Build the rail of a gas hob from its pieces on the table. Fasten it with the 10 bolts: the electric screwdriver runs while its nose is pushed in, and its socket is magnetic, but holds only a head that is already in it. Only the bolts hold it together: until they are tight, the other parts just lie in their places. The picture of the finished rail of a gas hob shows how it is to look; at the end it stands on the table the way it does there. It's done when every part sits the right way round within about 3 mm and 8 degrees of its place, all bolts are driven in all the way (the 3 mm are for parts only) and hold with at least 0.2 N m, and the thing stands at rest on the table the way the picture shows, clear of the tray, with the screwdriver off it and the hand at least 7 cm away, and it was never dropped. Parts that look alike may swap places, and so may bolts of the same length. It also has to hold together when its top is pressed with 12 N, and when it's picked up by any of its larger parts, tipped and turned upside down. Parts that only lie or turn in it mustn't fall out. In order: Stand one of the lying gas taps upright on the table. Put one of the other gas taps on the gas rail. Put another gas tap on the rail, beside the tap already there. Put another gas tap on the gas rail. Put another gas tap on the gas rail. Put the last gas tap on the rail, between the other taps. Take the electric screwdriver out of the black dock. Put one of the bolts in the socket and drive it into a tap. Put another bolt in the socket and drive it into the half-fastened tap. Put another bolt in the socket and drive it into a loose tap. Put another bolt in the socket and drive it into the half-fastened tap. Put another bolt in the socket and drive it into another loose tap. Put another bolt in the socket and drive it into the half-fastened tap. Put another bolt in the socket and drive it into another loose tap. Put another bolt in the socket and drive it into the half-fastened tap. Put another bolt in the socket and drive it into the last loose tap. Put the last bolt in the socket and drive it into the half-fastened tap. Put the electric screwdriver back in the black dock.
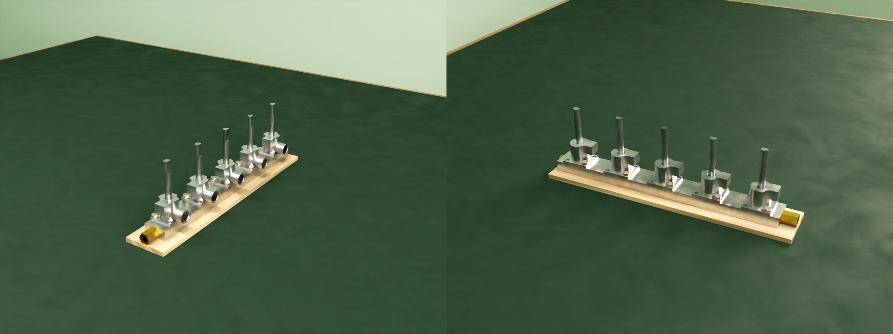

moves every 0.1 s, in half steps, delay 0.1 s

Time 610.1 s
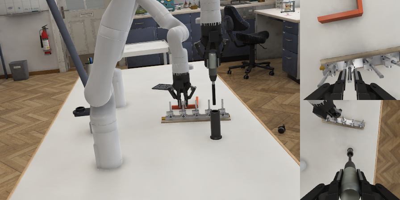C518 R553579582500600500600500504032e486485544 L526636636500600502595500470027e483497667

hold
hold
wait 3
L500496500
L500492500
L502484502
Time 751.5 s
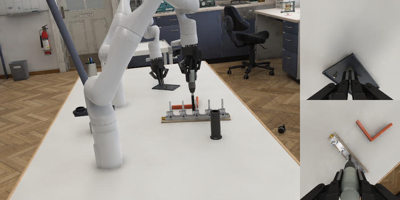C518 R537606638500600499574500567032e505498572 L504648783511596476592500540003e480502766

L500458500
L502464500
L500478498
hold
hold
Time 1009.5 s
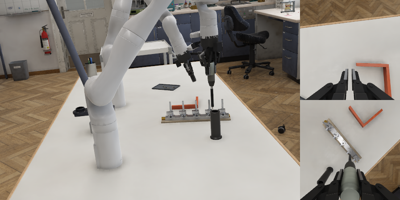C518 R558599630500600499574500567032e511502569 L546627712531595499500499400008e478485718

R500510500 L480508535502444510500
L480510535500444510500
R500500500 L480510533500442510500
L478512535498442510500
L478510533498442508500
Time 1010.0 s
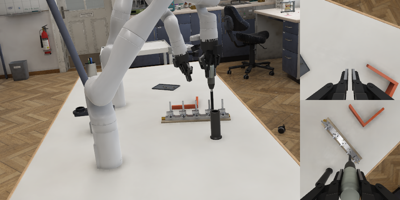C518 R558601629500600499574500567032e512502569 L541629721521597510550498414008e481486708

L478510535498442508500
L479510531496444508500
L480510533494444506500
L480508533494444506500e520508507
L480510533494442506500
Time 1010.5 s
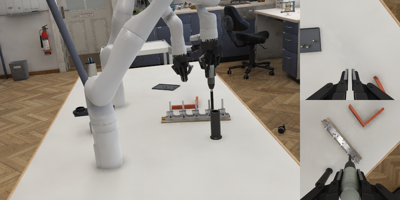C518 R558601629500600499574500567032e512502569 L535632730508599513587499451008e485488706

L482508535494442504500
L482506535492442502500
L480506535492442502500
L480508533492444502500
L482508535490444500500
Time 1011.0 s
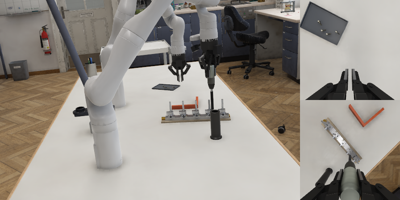C518 R558601629500600499574500567032e512502569 L530634739500600508600499503008e490490709

L482508537490442500500
L480510535492442500500
L483510531492444498500
L482510533492444496500
L482510535492442496500
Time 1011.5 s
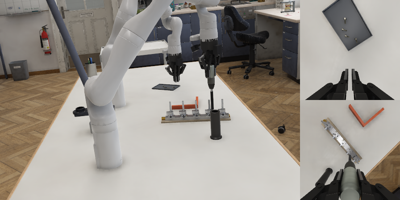C518 R558601629500600500574500567032e512502569 L525636748500600500585499553008e493492715

L482510535494442496500
L482508533494442494500
L482508533494442492500
L482508535494442492500
L484508535496444492500
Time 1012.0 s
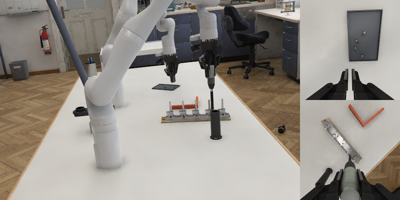C518 R558601629500600500574500567032e512502569 L521638757507600497545500589008e494493723

L482510533496444492500
L483508531498448492500
L483506527498452494500
L487506521500460494500
L491506518500470496500
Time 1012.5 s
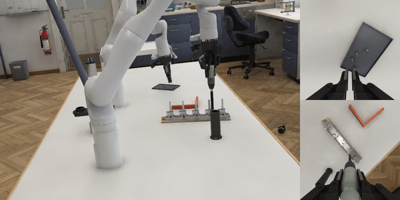C518 R558601629500600499574500567032e512502569 L516641765514599500501500600008e493493728

L493504512500480498500
L496500508500488498500
L498500502500494498500
hold
hold
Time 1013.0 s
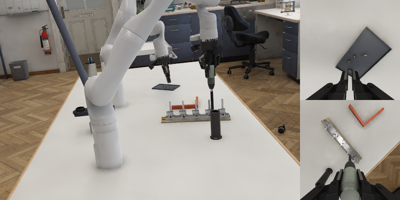C518 R558601629500600499574500567032e512502569 L515641767516599502490500600008e492493729

hold
hold
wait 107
R498500500 L500502500
R498506500 L500508500
R498512502 L500518500
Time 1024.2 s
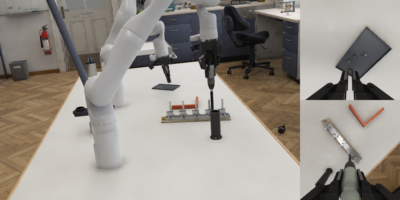C518 R557602630500600500574500567032e512502569 L515642767516599502490500600008e493493730

R500514500 L502528498
R498512500 L504536496
R500506500 L502532496
R500504500 L500524498
L502512500
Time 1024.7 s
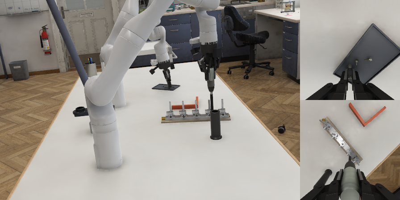C518 R557604630500600499574500567032e512503569 L516650766516599502490500600008e497497736

R500502500 L502506500500500500492
R500502500
L500502500
R500502500
L500502500
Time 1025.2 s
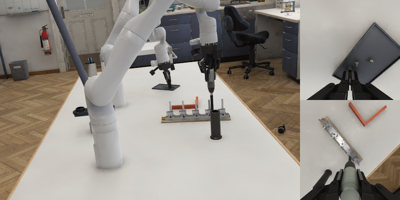C518 R557605630501600499574500567032e513503569 L516650766516599502490500600003e497498737

R500502500
R500502500
hold
L500500500
L500492500
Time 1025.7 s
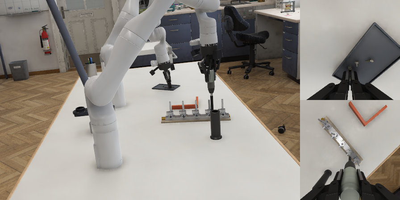C518 R557606630501600499574500567032e513503569 L516650766516599502490500600003e497498737

L500480500
L502462500
L500456500
L500464500
L500478500
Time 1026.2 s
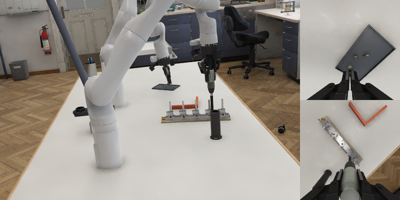C518 R557606630501600499574500567032e513503569 L516642766516599502490500600003e493493729

L500490500
hold
hold
hold
Le506502492
hold
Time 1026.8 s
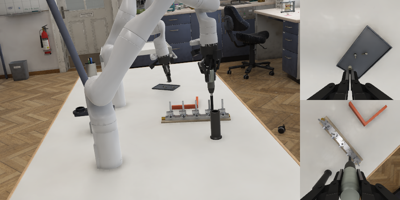C518 R557606630501600499574500567032e513503569 L516640766516599502490500600003e493493727

hold
hold
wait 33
R500502500
R500508500
R500512500
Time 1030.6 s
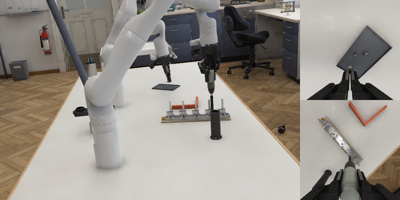C518 R557607630500600499574500567032e513503569 L516640766516599502490500600003e493493727

R500512500
R500514500
hold
R498512500
hold
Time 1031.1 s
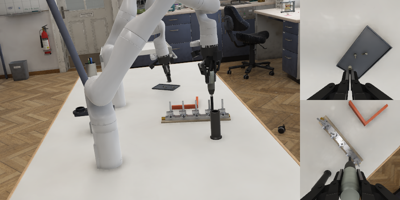C518 R557608630500600499574500567032e513504570 L516640766516599502490500600003e493493727

R498512498
R500512498
hold
hold
R498512500
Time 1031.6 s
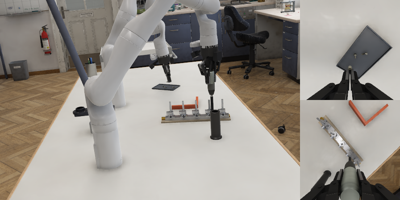C518 R557608630500600499574500567032e513504569 L516641766516599502490500600003e493493727

R498512500
hold
R500512498
hold
hold
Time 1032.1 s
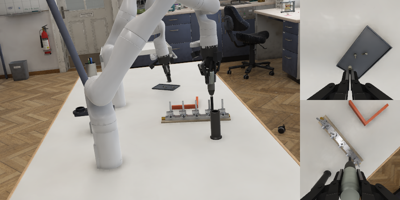C518 R557608630500600499574500567032e514504570 L516640766516599502490500600003e493493727

hold
R500512500
hold
R498512498502500500500
hold
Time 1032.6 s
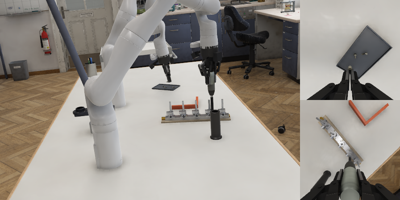C518 R558608630500600499574500567032e514504569 L516640766516599502490500600003e493493727

R498512500
hold
hold
R500512500
hold
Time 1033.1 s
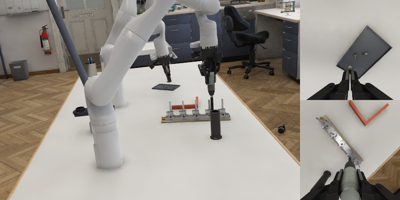C518 R557609630500600499574500567032e514504569 L516640766516599502490500600003e493493727

R498514500
hold
hold
R500512500
hold
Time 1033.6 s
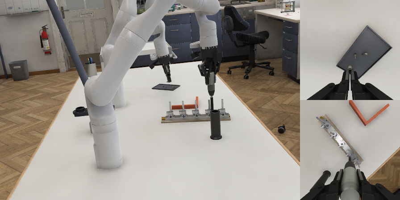C518 R557609630500600499574500568032e514504569 L516640766516599502490500600003e493493727

hold
hold
hold
R498514500
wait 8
Re498500506
hold
hold
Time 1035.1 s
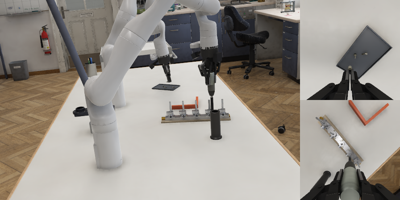C518 R557609630500600500574500567032e513503570 L516640766516599502490500600003e493493727

hold
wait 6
R498510500
R498496500
R498478500
R500480500
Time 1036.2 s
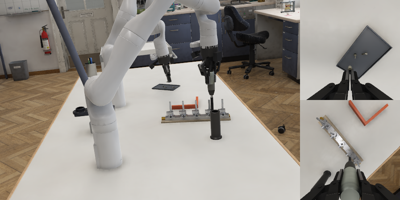C518 R557608630501600500574500567032e512503570 L516641766516599502490500600003e493493727

R500482500
hold
hold
hold
hold
hold
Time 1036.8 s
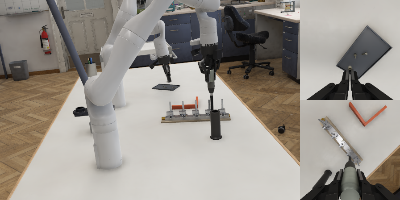C518 R557606630500600500574500567032e512503569 L516641766516599502490500600003e493493727

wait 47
L500498498500502500500
L502496496500506500500
L504492494500510502500
L507486488500520504500
L511480482502528506500
L517476477502538506500
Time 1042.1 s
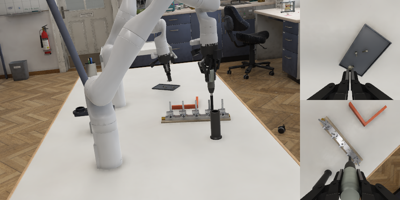C518 R557606630500600500574500567032e512503569 L518637764514599500504500600003e492492724

L521476473502548508500
L531476475502554510500
L537480476504558510500
L545488480504560510500
L551496480504560508500
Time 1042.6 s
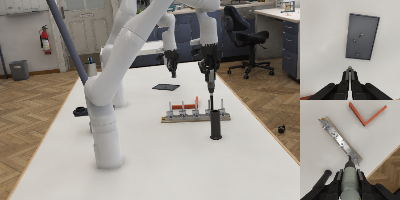C518 R557606630500600500574500567032e512503570 L526632757505600498551499586003e493492717

L555498479506560508500
L555498479508560506500
L555496481508558506500
L553496482510558504500
L553494478510560502500
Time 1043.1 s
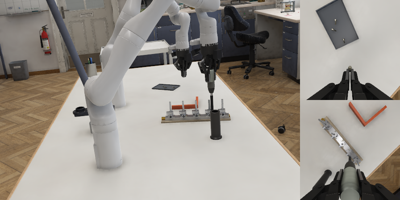C518 R557606630500600500574500567032e512503569 L540631752499600503589500546003e500496712

L549498478510560502500
L545500478510560502500
L543500478510558500500
L543498476510560498500
L539498474510560498500
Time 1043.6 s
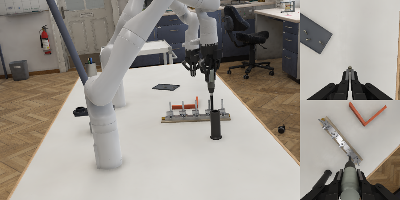C518 R557606630500600500574500567032e512503569 L553631746501599513600500492003e502497708

L539496474510560496500
L539496472510560496500
L535498470508558494500
L531498469508558494500
L525498469508560492500
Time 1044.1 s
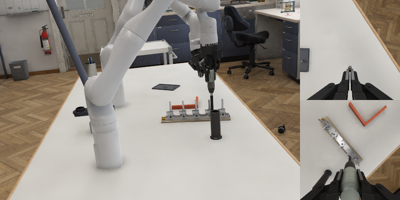C518 R557606630500600500574500567032e512503569 L562630739513598517581500441003e500496707

L524500465506560492500
L522498463504558492500
L520496461504558490500
R500492500 L516496461504560490500
R498486502 L514496459502560490500
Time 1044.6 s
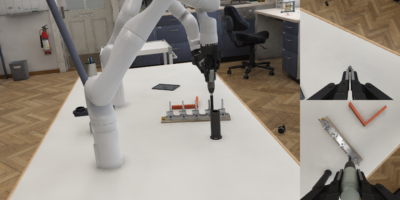C518 R557606629500600500574500567032e512502569 L568630729528595512537500407003e495493712

R498474502 L510496454500560490500
R498464500 L506496452500560490500
R500448500 L504500450498560490500
R500438500 L502500450496560490500
R500428502 L500500450494560490500
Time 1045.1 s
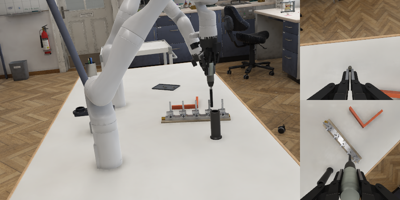C518 R557595630500600500574500567032e509500569 L570629716539592494483501401003e492492728

R498428506504500500500 L498500450494560492500
R500436508508502500500 L496500450492560492500
R499450512512502501500 L490500447492560494500
R501468520518502501500 L486498447490560494500
R501480528524502499500 L482500447490560494500
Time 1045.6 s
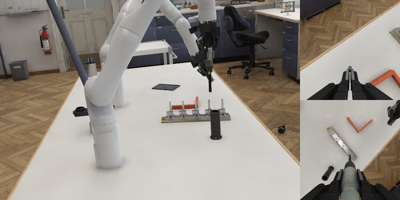C518 R557580633500600509575494566032e506497565 L568628702535588469434501425003e492501753

R500498534528502497500 L480500449490560494500
R500510538532502498500 L477500445488560495500
R500512540534500498500 L479500445488560497500
R502512538534500496500 L478502447490560500500
R500516538530498495500 L482498449490556500500
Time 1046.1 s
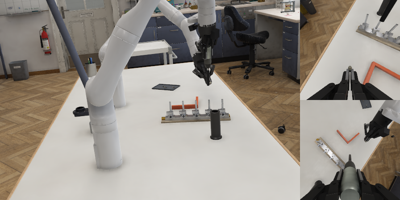C518 R557582643503593536575474561032e504494555 L563628688517583447404501471003e498520773

R500522534524498497500 L482498453490550502500
R501522530520498497500 L484500459492540502500
R501524524514500499500 L488502467494532502500
R499520520510500498500 L493500478496522502500
R501516514 L495500486498512502500
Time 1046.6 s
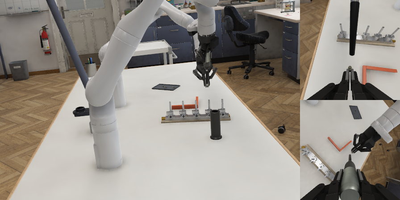C518 R557588650504586550573463557032e507496550 L559627679497580440400500505003e508534776

R502510506 L498500494500506502500
R500506504 L500502498
R500502502502500500500 L500500502500500500500
hold
hold
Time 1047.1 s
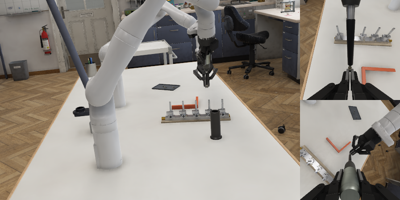C518 R557590651504586551573463557032e508497551 L559627678495580440400500508003e509535776

hold
hold
hold
hold
hold
hold
hold
hold
hold
hold
hold
R500498500
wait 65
R500498502
R500500506
R500502508
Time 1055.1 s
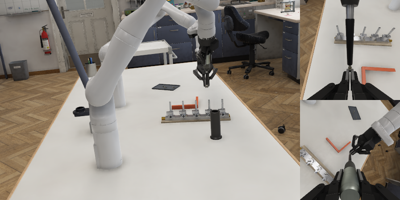C518 R557590652504586551573463557032e509497551 L559627678495580440400500508003e509535776

R502504504
R502502502
R500504502
R500502504
R500502504
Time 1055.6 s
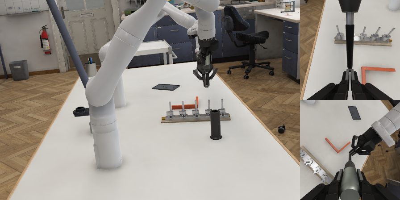C518 R557591653504586551573462557032e509497552 L559627678495580440400500508003e509535776

R498500502
R496502500
R498502498
R504502496
R506500500
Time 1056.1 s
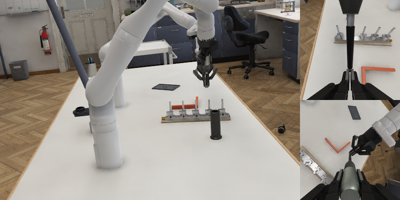C518 R557591653504586551573462557032e509497552 L559627678495580440400500507003e509535776

R504500504
R500498506
R496500504
hold
R498502500
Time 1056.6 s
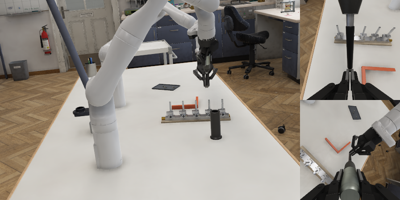C518 R557591653505586551573462557032e509497552 L559627678495580440400500508003e509535776

R500502500
hold
hold
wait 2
Re510508492
hold
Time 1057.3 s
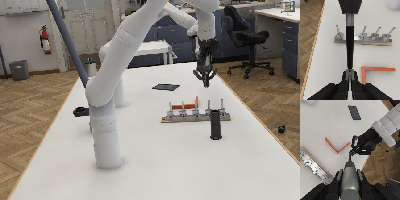C518 R557591653504586551573462557032e510498551 L559627678495580440400500508003e509535776

hold
R502502500
hold
hold
hold
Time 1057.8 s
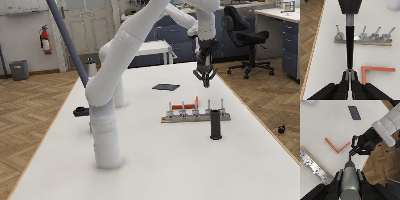C518 R557591653504586551573463557032e511498551 L559627678495580440400500507003e509535776

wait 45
R500504502
R500506504
R500508506
R500510508
hold
hold
R500506504
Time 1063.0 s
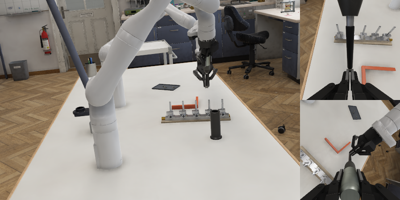C518 R557592654504586551573463557032e512499551 L559628678495580440400500507003e509535776

hold
R500500500
R500496498
R500496498
hold
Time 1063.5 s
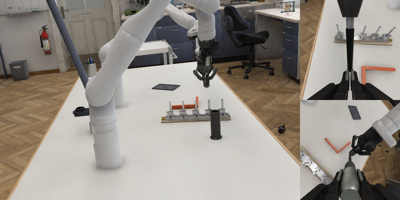C518 R557592654504586551573463557032e511499551 L559627678495580440400500507002e509535776

hold
hold
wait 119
L500500498500500500514
L500500498500500500508
hold
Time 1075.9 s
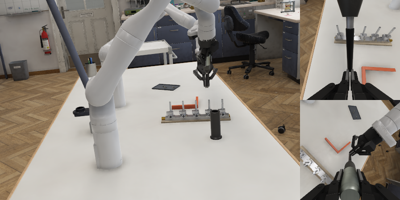C518 R557592653504586551573463557032e511499551 L559627678495580440400500508005e509535775

L500498500
hold
hold
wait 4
R500496498 L500498502
R500494496 L500494504
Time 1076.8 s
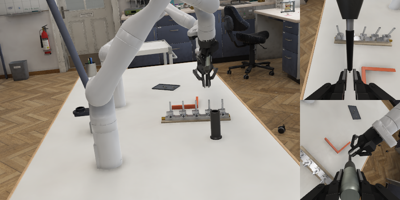C518 R557592654504586551573463557032e511499551 L559627678495580440400500508014e509535776

R500488492 L502488510500498500500
R500484490498500500500 L501484518500496500500
R503480484494500500500 L497482526502490500500e471480513
R505478478490500502500 L492480534506480500500
R507480472486502503500 L488482539510470500500
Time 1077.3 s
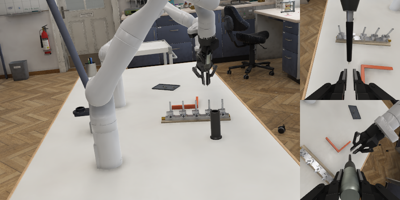C518 R558588651504587549573464558032e509497551 L559624682498581441400499502014e503530778

R511480471480502503500 L484490547512460501500
R513482469476500503500 L477500553512452503496
R515482469470500503500 L473506559514446503500
R520486465468502502500 L469510561516442505500
R517488469466500502500 L467514559516440507500
